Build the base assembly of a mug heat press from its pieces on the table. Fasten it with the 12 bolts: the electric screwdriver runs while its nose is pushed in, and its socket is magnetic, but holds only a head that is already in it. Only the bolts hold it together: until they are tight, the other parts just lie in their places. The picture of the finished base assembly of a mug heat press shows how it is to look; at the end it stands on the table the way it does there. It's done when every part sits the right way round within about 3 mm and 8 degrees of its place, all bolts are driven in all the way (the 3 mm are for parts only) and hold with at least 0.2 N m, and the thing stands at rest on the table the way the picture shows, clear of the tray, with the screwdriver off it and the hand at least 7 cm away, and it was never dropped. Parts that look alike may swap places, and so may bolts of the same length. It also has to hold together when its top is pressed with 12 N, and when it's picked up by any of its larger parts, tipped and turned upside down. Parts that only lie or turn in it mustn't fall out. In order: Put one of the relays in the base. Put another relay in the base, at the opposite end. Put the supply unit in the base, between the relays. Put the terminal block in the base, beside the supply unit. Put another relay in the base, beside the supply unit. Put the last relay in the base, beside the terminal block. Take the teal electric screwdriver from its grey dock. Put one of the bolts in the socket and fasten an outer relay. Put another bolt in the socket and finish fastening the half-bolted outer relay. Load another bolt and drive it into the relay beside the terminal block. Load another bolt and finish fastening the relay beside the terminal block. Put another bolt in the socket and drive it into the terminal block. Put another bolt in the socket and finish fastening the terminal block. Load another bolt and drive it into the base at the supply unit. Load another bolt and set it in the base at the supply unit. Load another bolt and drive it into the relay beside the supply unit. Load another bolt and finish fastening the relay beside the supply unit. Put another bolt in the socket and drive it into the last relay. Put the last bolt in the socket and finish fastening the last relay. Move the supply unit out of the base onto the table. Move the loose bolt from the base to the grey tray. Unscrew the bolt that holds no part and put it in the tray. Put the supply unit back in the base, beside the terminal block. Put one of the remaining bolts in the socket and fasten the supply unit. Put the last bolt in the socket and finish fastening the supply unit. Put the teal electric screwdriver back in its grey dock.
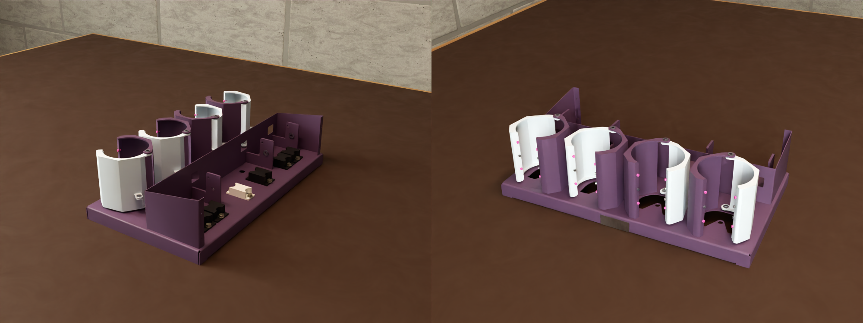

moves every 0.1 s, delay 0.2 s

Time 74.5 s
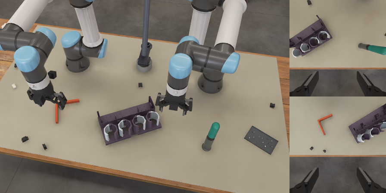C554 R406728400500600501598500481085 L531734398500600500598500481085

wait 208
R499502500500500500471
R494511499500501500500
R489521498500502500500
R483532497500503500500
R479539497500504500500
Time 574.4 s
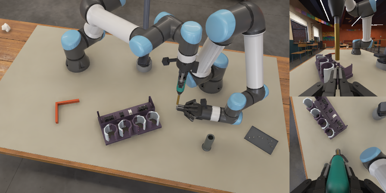C554 R543730435499600501527500596036 L545781435402499519519501598003

R500505500500500499500
R500503500500507499500
R500503499500516500500
R500503499500524500500
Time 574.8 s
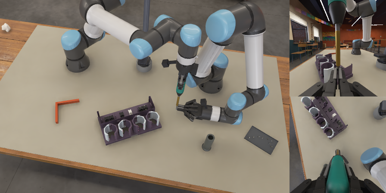C554 R543733435500600501527499596036 L545781435402499519519501598003

R500502499500530500500
R500501500500533500500
R501501500500533500500
R501501501500533500500
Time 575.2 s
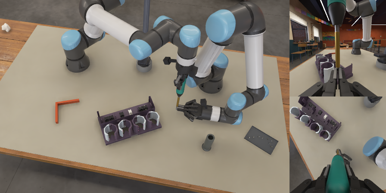C554 R543734435500600501558499582036 L545781435402500519519501598003

R500501501500533500500
R499501501500532500500
R499501501501532500500
R499501500501526500500
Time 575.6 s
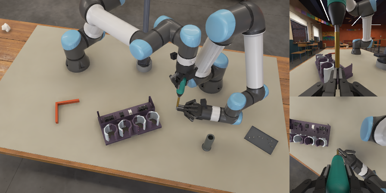C554 R543734435500600500590500544036 L545781435402500519519501598003

R499500499501516500500
R500500499500498500500
R501500499500478500500
R502500500500467500500
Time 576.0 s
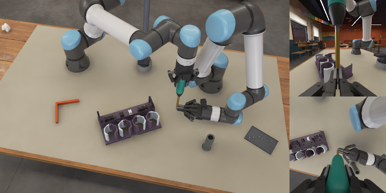C554 R542734435500600500600500507036 L545781435402500519519501598003

R501500501500464500500
R501500502500464500500
R500500501500465499500
R499500500500465499500
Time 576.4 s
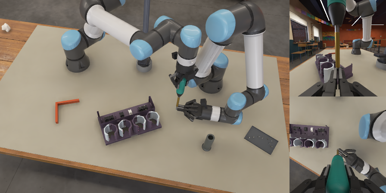C554 R543734435500600501588500548036 L545781435402500519519501598003

R499499500500465500500
R500498500501468500500
R500498500500473500500
R500495500500484500500
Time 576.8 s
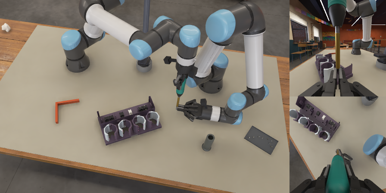C554 R543734435500600500551500586036 L545781435402499519519501598004

R500492500500494500500
R500490500
R500490500
R500492500
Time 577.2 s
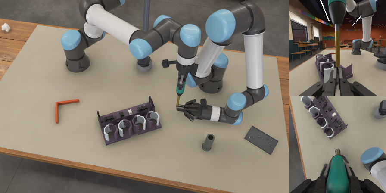C554 R543733435500600501527499596036 L545781435402499519519501598004

hold
hold
hold
hold
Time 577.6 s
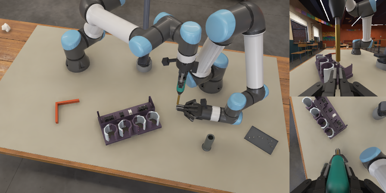C554 R543730435500600501527499596036 L545781435402499519519501598004

R500498500
hold
hold
hold
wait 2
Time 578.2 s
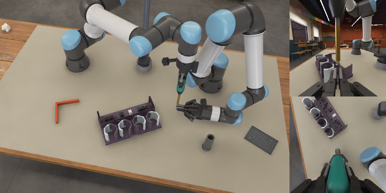C554 R543730435500600501527499596036 L545781435402499519519501598004

hold
hold
hold
hold
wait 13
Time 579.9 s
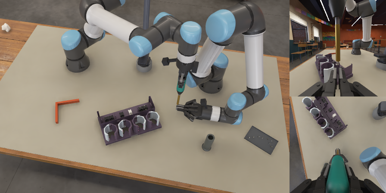C554 R543730435500600501527499596036 L545781435402499519519501598004

hold
hold
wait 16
L500500500500500500506
R495497501 L508500499
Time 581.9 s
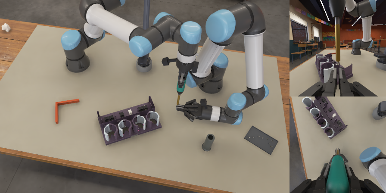C554 R543730435500600501527499596036 L545781435402499519519501598004

R487495504 L519500497
R475499507 L531502494497499496500
R462507510 L539504491493499491500
R454512512 L546506488489499486500
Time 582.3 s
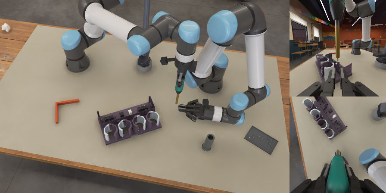C554 R540729436500600501527499596036 L549781434402499519519501598010

R453513513 L549507487486499482500
R452513513 L551508486484500480500
R453513514 L552509486484501479500
R455515513 L553509486484502478500
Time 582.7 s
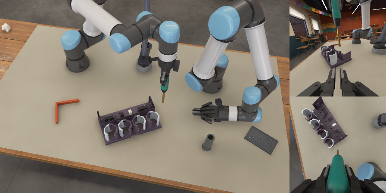C554 R522734441501600501527499596036 L568783430403520515517512598010

R459517511 L553509486485503477500
R469522509 L553509485485504477500
R481528505 L552508485485505477500
R491532502 L553508485486506476500
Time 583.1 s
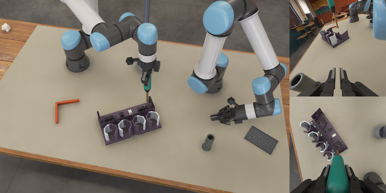C554 R502742447501600501527499596036 L591787424415552508526528592010

R497532500 L554508485487506476500
R500525500 L555508485488506477500
R500516500 L555508486489507476500
R500508500 L555509486490508475500
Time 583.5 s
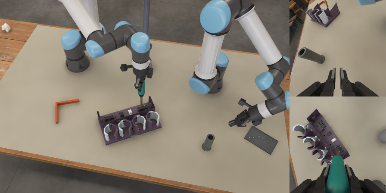C554 R497755448500600501527499596036 L614791417437577500543535583010

L553508486490508475500
L553508485491509475500
L553507485492509475500
L553507486494508475500
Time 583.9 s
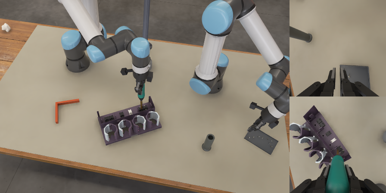C554 R497760448500600501527499596036 L638794411466594492564529571010

L552507487495508475500
L542512489496507479500
L529519492497505485500
L516520495498503491500
